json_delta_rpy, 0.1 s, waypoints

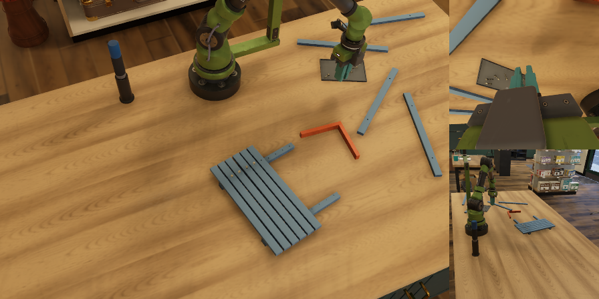R 190 350 71, 1 -5 -100, 21 -98 5, 11. Camera 1026 -385 1171, -53 22 -82, 38 92 -1

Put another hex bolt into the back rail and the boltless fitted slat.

{"arm": {"position": {"x": -21.9, "y": 35.8, "z": -7.9}, "rotation": {"roll": 0.6, "pitch": 0.0, "yaw": 0.1}}}
